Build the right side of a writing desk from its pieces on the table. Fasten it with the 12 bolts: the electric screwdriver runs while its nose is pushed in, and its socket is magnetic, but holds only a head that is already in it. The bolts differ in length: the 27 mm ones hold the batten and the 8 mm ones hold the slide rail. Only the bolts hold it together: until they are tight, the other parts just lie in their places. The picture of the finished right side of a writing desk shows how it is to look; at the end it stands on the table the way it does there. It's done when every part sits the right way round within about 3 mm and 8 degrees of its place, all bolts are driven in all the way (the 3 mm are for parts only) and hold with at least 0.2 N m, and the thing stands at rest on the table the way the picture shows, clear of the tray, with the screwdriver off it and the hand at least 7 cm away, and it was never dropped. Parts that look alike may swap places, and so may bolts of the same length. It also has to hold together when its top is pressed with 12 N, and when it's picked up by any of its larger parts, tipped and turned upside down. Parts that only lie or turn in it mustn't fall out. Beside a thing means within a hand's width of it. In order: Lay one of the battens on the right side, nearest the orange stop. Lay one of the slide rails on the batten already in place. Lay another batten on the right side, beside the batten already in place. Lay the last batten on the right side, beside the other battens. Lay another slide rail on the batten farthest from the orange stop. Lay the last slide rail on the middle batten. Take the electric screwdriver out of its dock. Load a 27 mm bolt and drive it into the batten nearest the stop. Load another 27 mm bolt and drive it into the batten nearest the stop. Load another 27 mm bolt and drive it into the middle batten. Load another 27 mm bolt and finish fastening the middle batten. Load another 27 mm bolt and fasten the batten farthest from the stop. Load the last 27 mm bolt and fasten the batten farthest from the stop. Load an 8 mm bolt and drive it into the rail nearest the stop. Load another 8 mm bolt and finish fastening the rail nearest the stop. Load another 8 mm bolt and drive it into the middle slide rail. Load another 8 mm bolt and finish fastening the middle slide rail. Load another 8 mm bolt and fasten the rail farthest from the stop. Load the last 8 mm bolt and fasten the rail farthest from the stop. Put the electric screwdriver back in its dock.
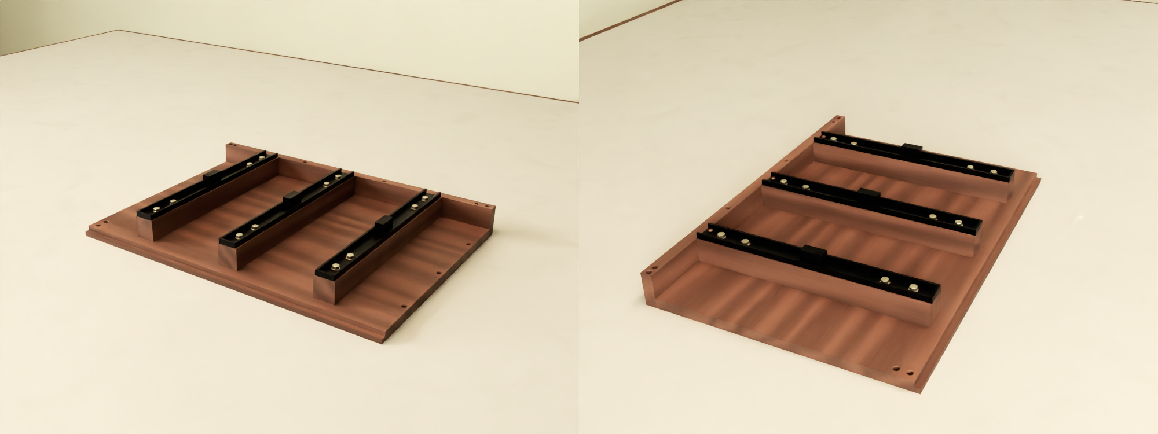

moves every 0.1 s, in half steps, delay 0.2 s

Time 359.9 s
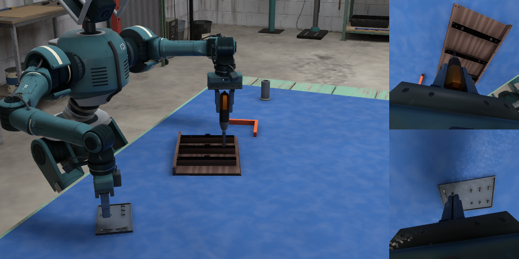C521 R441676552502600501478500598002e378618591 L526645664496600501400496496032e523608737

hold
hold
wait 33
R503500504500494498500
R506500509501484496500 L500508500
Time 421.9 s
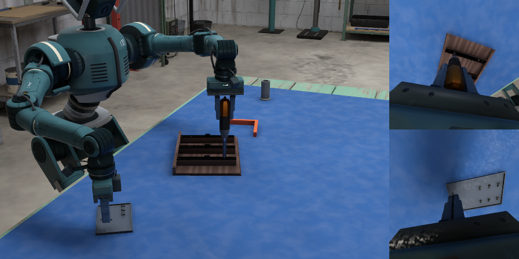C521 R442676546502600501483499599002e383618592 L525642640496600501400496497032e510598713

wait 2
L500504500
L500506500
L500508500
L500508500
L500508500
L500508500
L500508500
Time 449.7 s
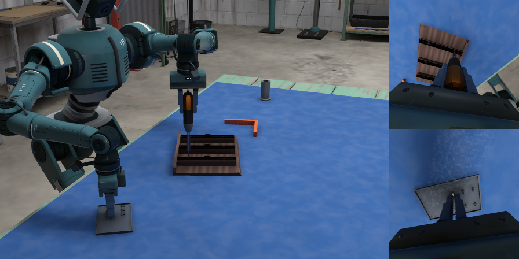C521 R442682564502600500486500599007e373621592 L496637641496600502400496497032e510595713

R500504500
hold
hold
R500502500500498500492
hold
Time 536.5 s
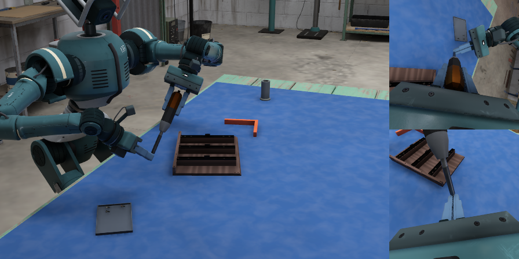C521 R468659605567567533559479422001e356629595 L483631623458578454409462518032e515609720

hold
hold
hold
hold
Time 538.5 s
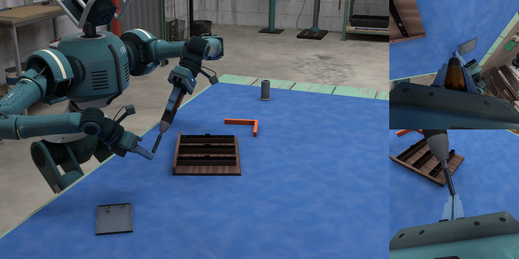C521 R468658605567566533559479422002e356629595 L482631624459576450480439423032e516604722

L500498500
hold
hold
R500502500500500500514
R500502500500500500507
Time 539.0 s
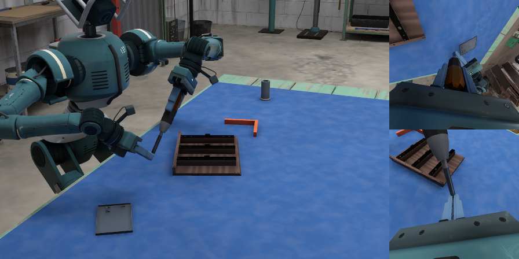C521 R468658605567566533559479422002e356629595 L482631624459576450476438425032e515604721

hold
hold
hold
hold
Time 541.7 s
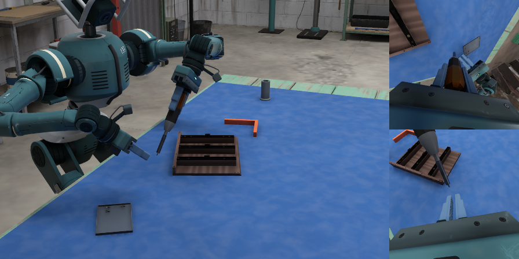C521 R464657602565570531549493413007e354627595 L486632628461580455464442427032e516603723

R481514471544566543500 L581506567510550462500
R481516471542570543500 L581506567510552464500
R481516471540574542500 L581508569513552467500
R481514471537576540500 L583508569515554469500
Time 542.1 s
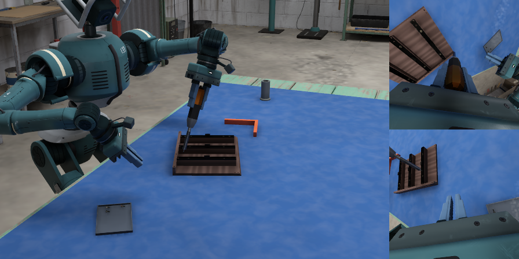C521 R460660596555579527501531405007e355625595 L504633641472592472427461444032e518601728

R483514471535576539500 L581508567516554473500
R483512471531576537500 L576510564518550475500
R480514469529580536500e515490495 L563510556515542479500
R481514471526582534500 L546508541511532484500
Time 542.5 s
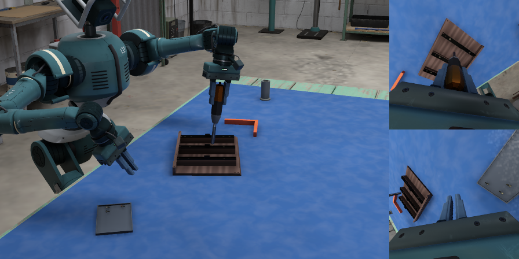C521 R455664589543587522440546434007e358624594 L522635656486599492404485476032e519599732

R481516471522584533500 L529510525507520491500
R481516471520584531500 L512514510503508495500
R482514469517586529500 L502510502502502498500
R482514469513586528500 L500504500
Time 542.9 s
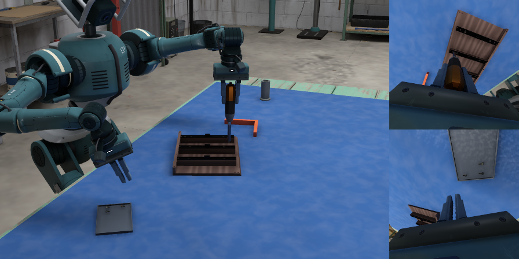C521 R451667583531594516406533493007e361623593 L531638663495600501400495496032e520598736

R481514471511586527500
R479512473508586525500 L500500500
R479512471504588524500
R481512471500588522500e518492497
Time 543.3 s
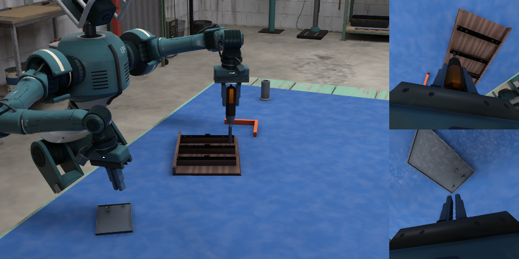C521 R446670577519598509418511556007e365623592 L531639664496600501400496496032e521599736

R483514474499578518500
R484514478498566514500
R489516486500544510500
R495514493499526506500
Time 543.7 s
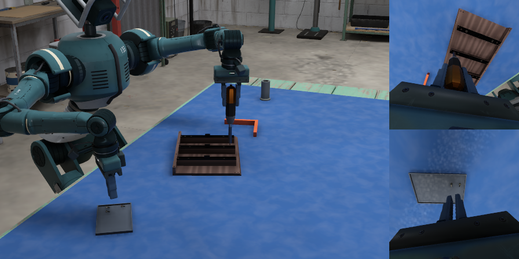C521 R442673571506600502466500594007e368622592 L531639663496600501400496496032e521599736

R498512498
R498508500
R498504500500500500500
hold
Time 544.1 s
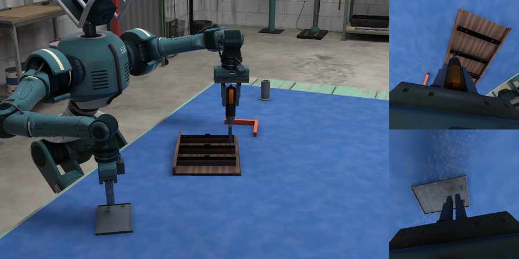C521 R441676570502600501482500598007e370623592 L531639663496600501400496496032e521599736

hold
hold
hold
hold
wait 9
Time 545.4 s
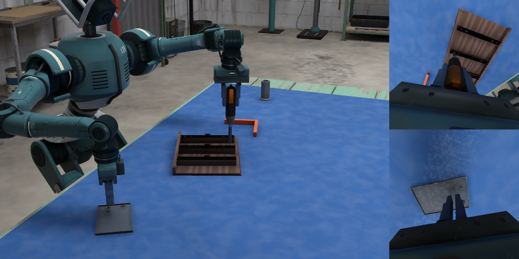C521 R441676570502600501482500598007e370623592 L531639663496600501400496496032e521599736

hold
hold
hold
hold
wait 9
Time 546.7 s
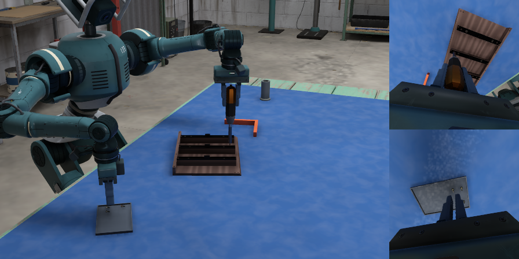C521 R441676570502600501482500598007e370623592 L531639663496600501400496496032e521599736

hold
R500502500
R502510500 L500500502
R502518500 L500504502
R500524500 L502508502
R500526500 L500508502
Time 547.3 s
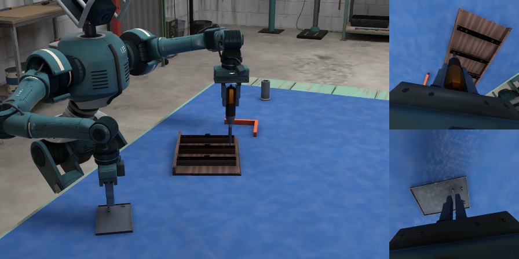C521 R441678570502600501482500598007e370624592 L531640664496600501400496496032e521599736

R500522500 L500504500
R500514500 L500502500
R500510500 L500502500
R500506500
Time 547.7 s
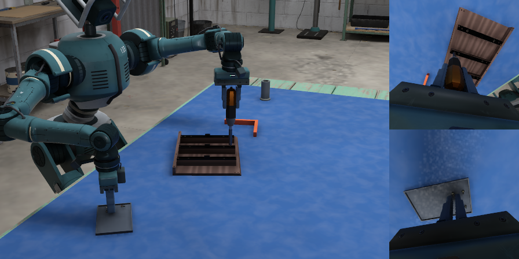C521 R441683570502600501482500598007e370625592 L531641664496600501400496496032e521600737

hold
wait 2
R500502500500500502492
hold
hold
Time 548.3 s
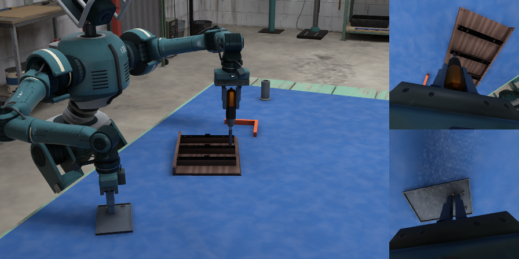C521 R441684570502600501482500598007e370626592 L531642664496600501400496496032e521600737

hold
hold
hold
hold
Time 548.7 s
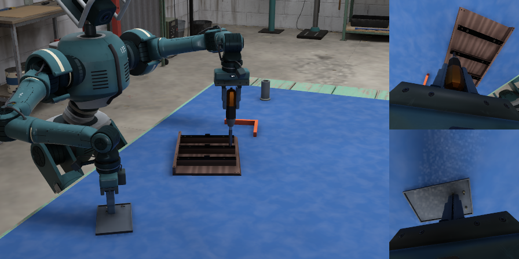C521 R441684569502600501482500598001e371626592 L531642664496600501400496496032e521600737

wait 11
R500500500
R500492502
R502482502 L498498500
R502472500
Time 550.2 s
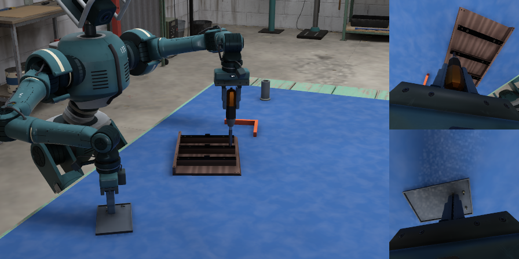C521 R441683570501600501482499598002e371626592 L531642664496600501400496496032e521600737

R502468500 L498500502
R500472500 L498502502
R500482500
L498500500
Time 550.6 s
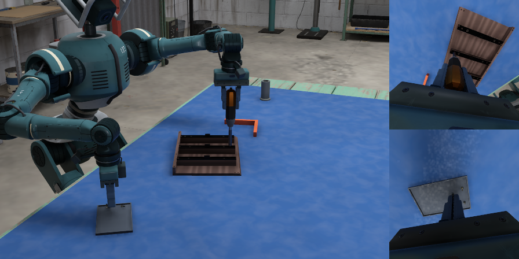C521 R442677570502600501482499598002e371624592 L531642664496600501400496496032e521600737

L498500500
L498500500
hold
hold
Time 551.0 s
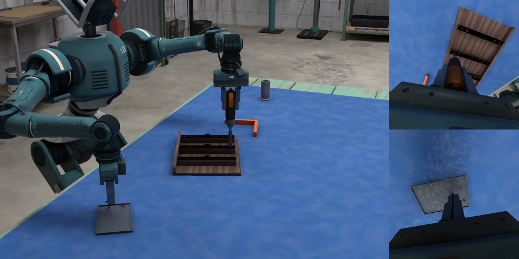C521 R442676570501600501482499598002e371623592 L531643664497600501400497496032e521600737

hold
hold
hold
hold
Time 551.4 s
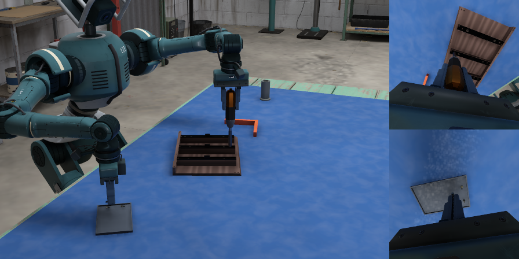C521 R442676570501600501482499598002e371623592 L531643664497600501400497496032e521600737

L498500500
hold
L498502500
hold
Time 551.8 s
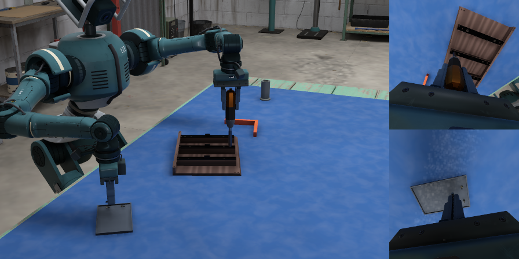C521 R442676570502600501482499598002e371623592 L531643664497600501400497496032e521600737

hold
hold
hold
hold
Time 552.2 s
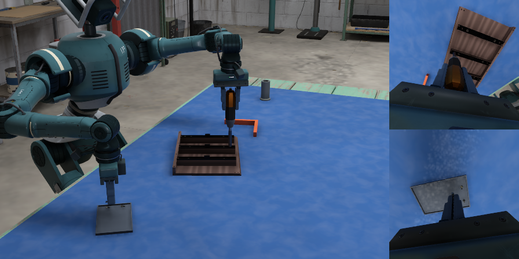C521 R442676570502600501482499598002e371623592 L531643664497600501400497496032e521600737

L500502500
L504500499
L508500497
L502500498
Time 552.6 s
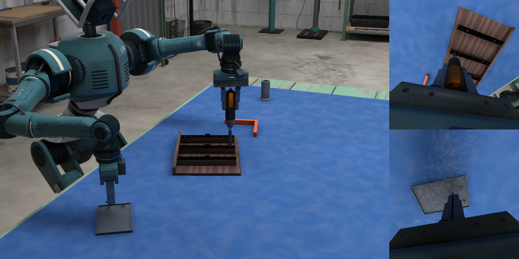C521 R442676570502600501482499598002e371624592 L531643664497600501400497496032e521600737

L494500499
L496498501
L505498503
L504500499
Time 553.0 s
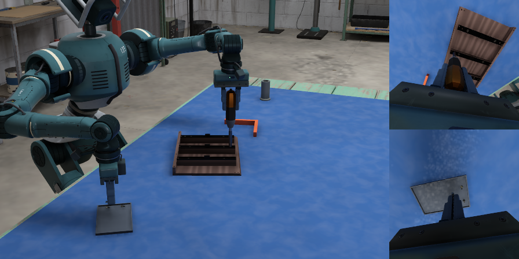C521 R442676570502600501482499598002e371624592 L531643664497600502400497496032e521600737

L497500496
L496500499
L499500504
hold
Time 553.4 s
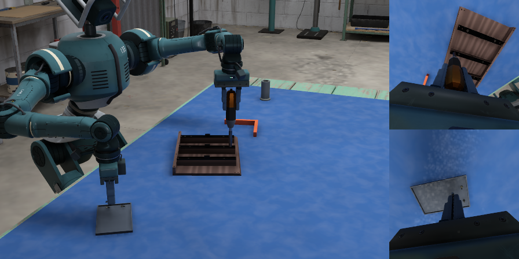C521 R442676570502600501482499598002e371623592 L531643664497600502400497496032e521600737

L500500500
L500500498
hold
hold
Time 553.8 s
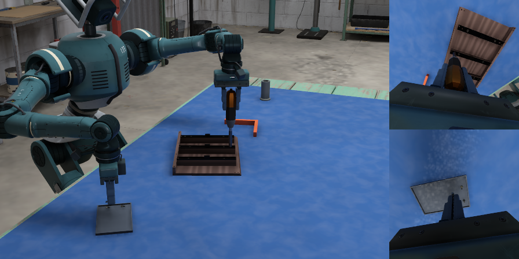C521 R442676570502600501482499598002e371623592 L531643664496600501400496496032e521601737

hold
Le504518497
hold
L500504500
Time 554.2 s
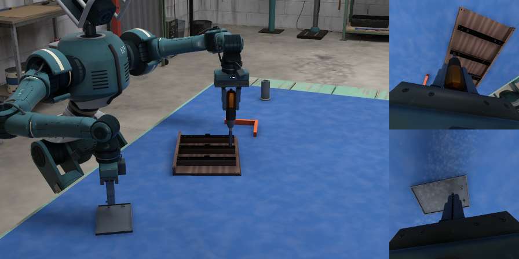C521 R442676570502600501482499598002e371623592 L531643664496600501400496496032e521600737

L500506500
L500508500
L500508500
L500508500
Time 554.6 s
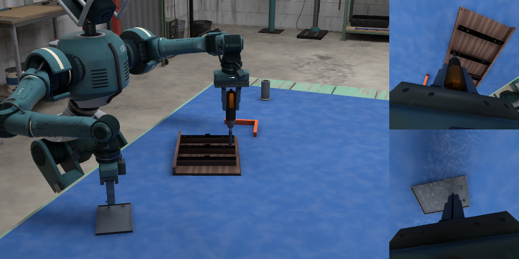C521 R442676570502600501482499598002e371623592 L531643664496600501400496496032e522603737

hold
R500500500
L500508500
hold
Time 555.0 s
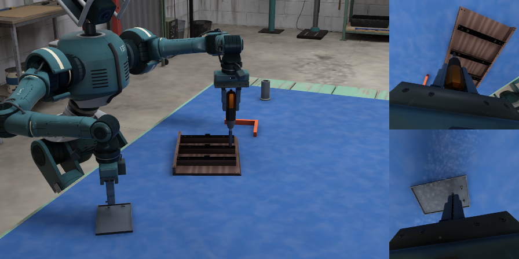C521 R442676570502600501482499598002e371623592 L531643664496600501400496496032e522603737

hold
L500508500
hold
hold
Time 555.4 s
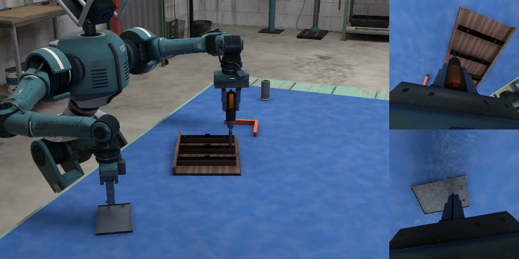C521 R442676570502600501482499598002e371623592 L531644664496600501400496496032e522603737

hold
hold
hold
Le502514500
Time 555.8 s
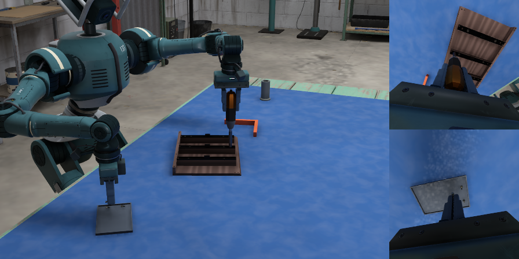C521 R442676570502600501482499598002e371623592 L531644664496600501400497496032e522603737

hold
L500510500
hold
L500510500
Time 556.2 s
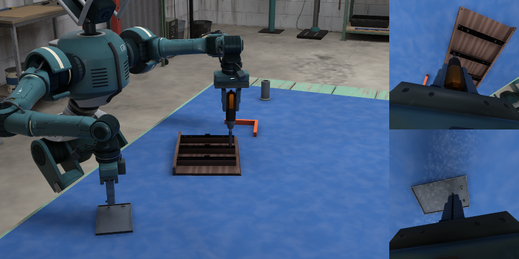C521 R442676570502600501482499598002e371622592 L531644664496600501400496496032e522605736

L500510500
L500510500
L500512500
hold
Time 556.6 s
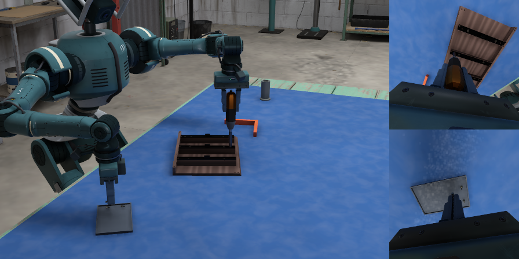C521 R442676570502600501482499598002e371622592 L531644664496600501400496496032e522605737

hold
L500510500
L500512500
hold
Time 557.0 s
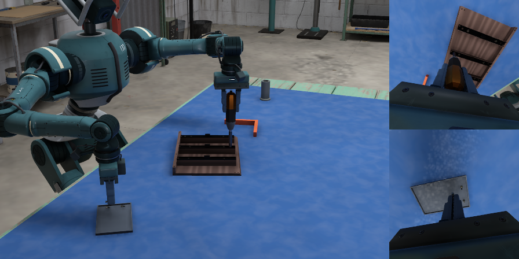C521 R442676570502600501482499598002e371622592 L531644664496600501400497496032e522605737

hold
hold
hold
hold
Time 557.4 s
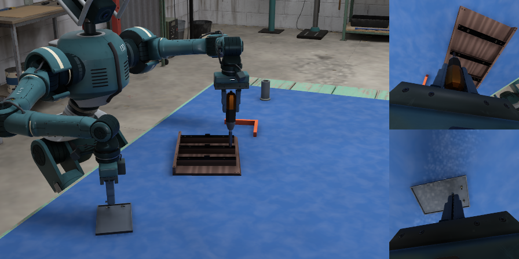C521 R442676570502600501482499598002e371622592 L531645664496600501400496495032e522605737

hold
hold
hold
hold
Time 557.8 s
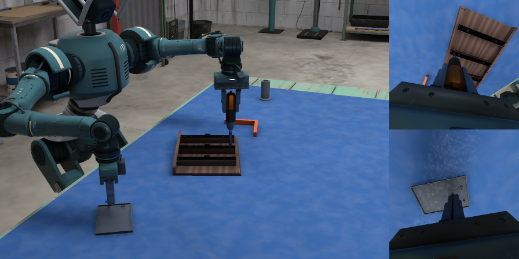C521 R442676570502600501482499598002e371622592 L531645664497600501400497496032e522605737

hold
hold
hold
hold
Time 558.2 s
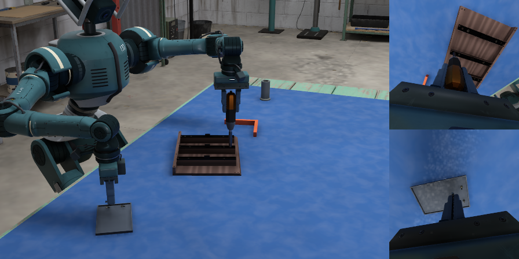C521 R442676570502600501482499598002e371622592 L531645664497600501400497496032e522605737

hold
hold
hold
hold
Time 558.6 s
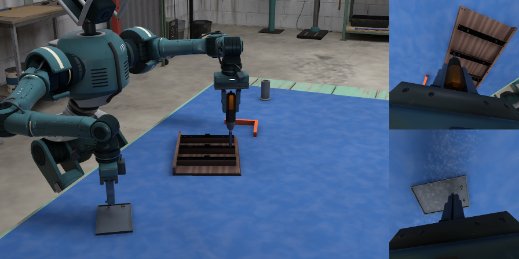C521 R442676570502600501482499598002e371622592 L531645664497600501400497496032e522605737

hold
hold
hold
hold
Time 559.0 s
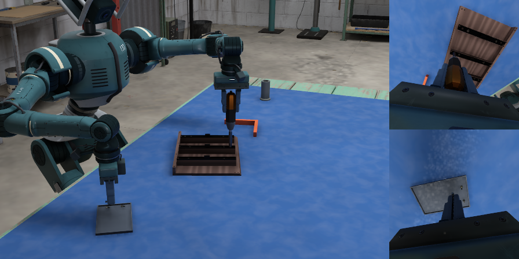C521 R442676570502600501482499598002e371622592 L531645664497600501400497496032e522605737

hold
hold
hold
hold
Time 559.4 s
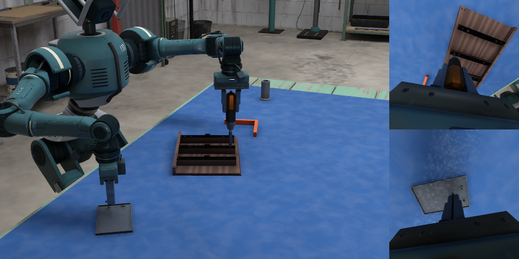C521 R442676570502600501482499598002e371622592 L531645664496600501400497496032e522605737

hold
hold
hold
hold
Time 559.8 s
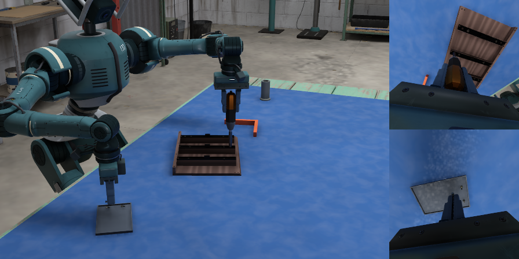C521 R442676570502600501482499598002e371622592 L531645664497600501400497496032e522605737

hold
hold
hold
hold
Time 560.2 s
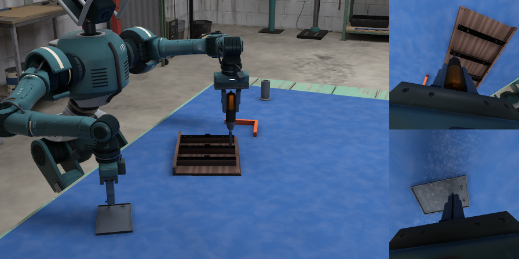C521 R442676570502600501482499598002e371622592 L531645664497600501400497496032e522605737

hold
hold
hold
hold
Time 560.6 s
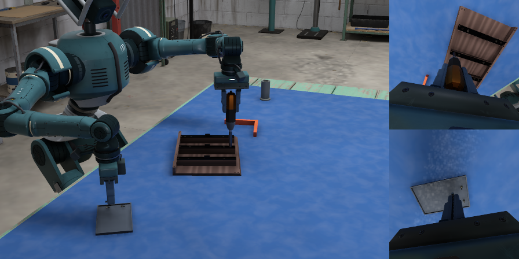C521 R442676570502600501482499598002e371622592 L531645664496600501400497496032e522605737

hold
hold
hold
R503500504502492498500 L500510500
